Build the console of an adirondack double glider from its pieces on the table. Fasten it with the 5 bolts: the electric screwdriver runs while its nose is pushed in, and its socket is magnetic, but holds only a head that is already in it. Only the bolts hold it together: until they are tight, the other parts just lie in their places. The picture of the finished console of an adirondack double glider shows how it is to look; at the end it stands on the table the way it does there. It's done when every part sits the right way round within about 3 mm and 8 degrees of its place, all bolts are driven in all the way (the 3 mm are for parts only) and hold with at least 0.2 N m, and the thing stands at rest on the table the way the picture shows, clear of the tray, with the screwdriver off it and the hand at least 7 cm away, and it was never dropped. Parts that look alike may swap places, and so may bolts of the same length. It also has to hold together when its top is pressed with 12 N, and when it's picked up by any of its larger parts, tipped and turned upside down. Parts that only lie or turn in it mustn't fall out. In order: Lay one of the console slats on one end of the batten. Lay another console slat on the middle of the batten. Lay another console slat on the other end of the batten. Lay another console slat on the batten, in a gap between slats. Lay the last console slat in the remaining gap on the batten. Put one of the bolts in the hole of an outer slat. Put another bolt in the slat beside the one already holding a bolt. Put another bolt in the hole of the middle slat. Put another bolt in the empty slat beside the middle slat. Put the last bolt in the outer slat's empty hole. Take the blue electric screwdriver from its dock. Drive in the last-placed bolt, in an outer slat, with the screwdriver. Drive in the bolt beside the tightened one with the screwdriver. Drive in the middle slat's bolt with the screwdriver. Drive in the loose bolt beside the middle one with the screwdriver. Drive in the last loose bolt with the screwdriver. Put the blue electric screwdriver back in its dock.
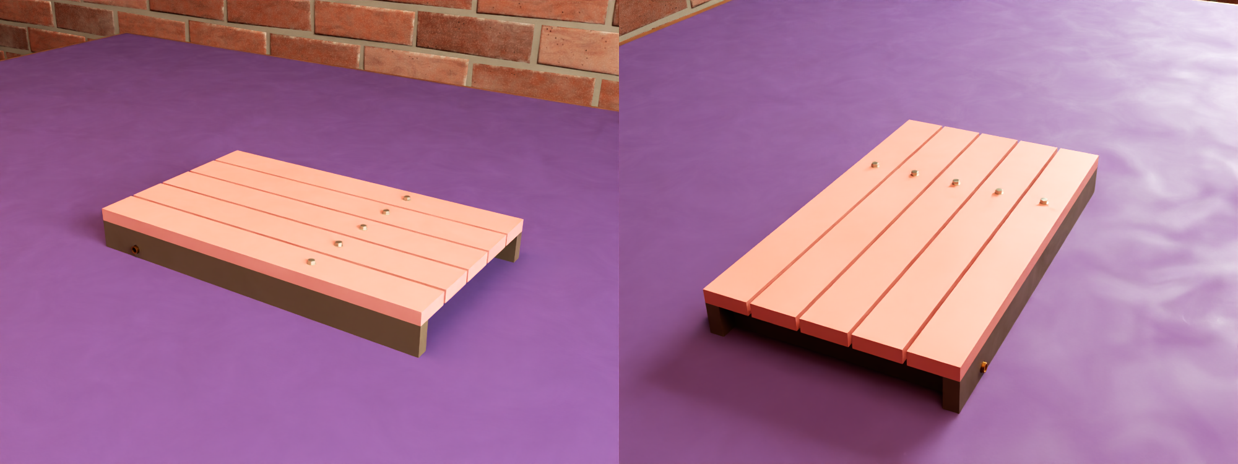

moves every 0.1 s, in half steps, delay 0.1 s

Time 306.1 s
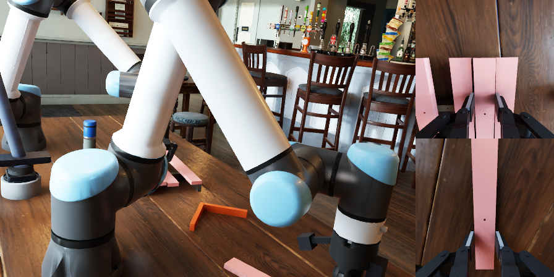C515 R573616395500600500563500577034 L472608530500600499409500459034

hold
hold
R499494502 L499492502
R498472504 L499470506
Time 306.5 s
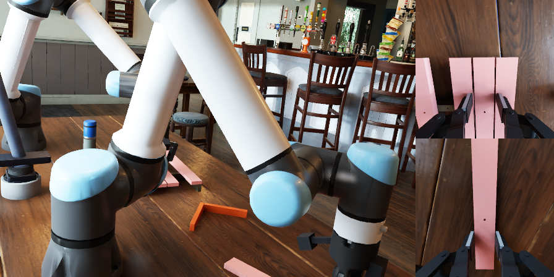C515 R573615395500600500563500577034 L472608530500600499409500459043

R494448513 L493452519498502499500
R478438538502506501500 L482452549489506499500
R460442563502512501500 L470462579481508502500
R452456579499516502500 L468476593477512502500
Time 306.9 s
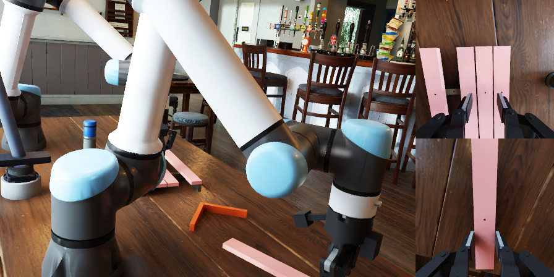C515 R569605401500600500566499575034 L469599538501600494408499462043

R450472589499518502500 L468490598475514502489
R447482595501518503500 L464502600475514502500
R444488593502516501500 L463506600475512502500
R445492589502512501500 L463508595476512500500
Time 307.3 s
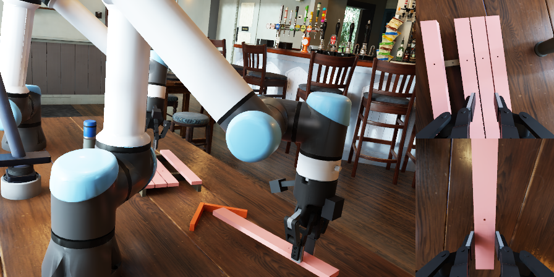C515 R558599420500600499575500566034 L462597559499597475404492472032

R445494591502512501500 L464508596474512499500
R446494592502510501500 L464510598474514499500
R449494591502508501500 L464508596477514498500
R446492596501508503500 L462508601475512497500
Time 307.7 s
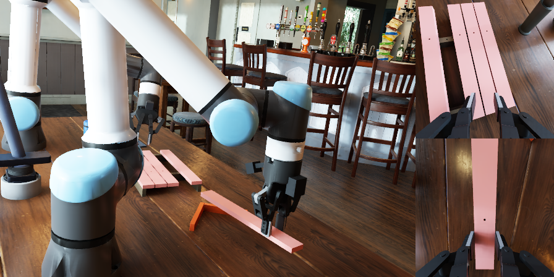C515 R546598440501600499580500559034 L454599580497590457402489483032

R446494596501506503500 L464506602475512497500
R445494594502504501500 L462506601475512497500
R445496591502504501500 L463506600475512497500
R446496592 L466506597475512497500
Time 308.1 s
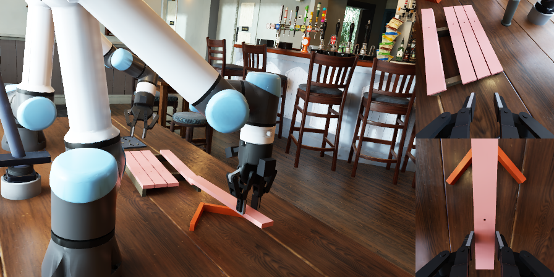C515 R535597460501600497583501555034 L446600601497581441401491493032

R446496592504502502500 L468508598475512497500
R447496595504502502500 L466510597476512495500
R447496595502502501500 L467512590476510495500
R446496592502502501500 L471514581476510495500
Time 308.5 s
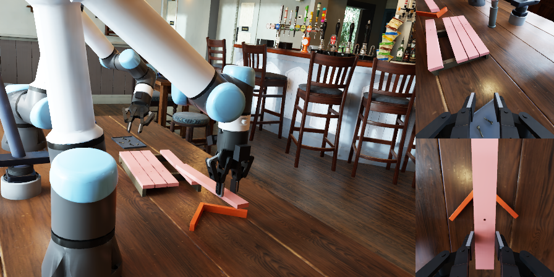C515 R523596480501600497584501554034 L439601622495568427400495502032

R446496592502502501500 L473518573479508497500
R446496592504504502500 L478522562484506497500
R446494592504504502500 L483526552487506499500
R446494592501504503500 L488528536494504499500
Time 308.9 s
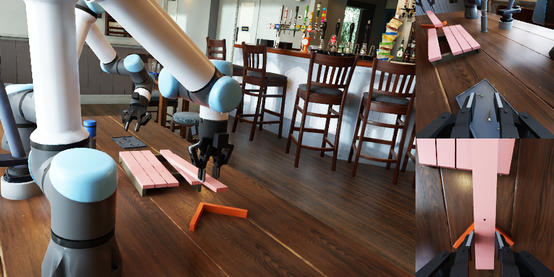C515 R511595500501600497586500551034 L433605637494558419400500507032

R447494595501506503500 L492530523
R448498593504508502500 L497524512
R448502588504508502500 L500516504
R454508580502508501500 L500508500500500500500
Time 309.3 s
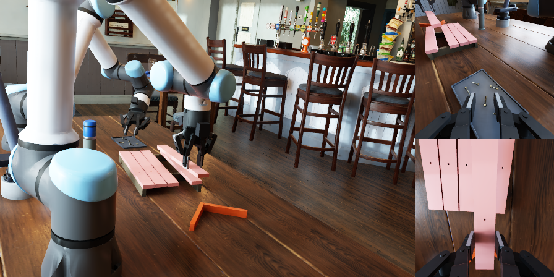C515 R500595520501600496588501547034 L432611641493556417400500509032

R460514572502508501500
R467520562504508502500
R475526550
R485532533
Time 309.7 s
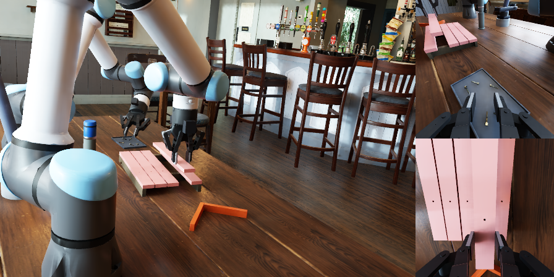C515 R491598534501600496591501541034 L432611641493556417400500509032

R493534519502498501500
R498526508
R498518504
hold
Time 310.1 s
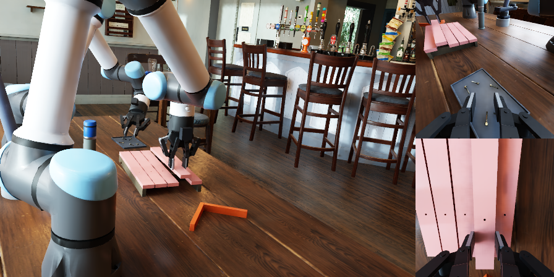C515 R489604538501600497591501542034 L432611641493556417400500508032

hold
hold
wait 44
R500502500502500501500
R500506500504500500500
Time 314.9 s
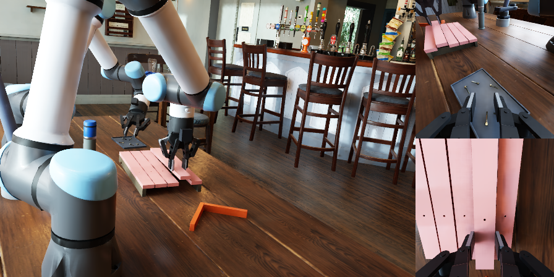C515 R489605538501600497591501542034 L432611641493556417400500508032

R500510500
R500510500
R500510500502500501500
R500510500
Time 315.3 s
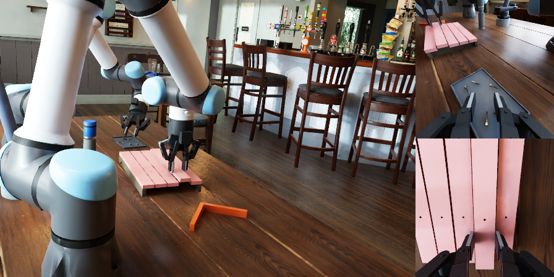C515 R489607538501600498591500542034 L432611641493556417400500508032

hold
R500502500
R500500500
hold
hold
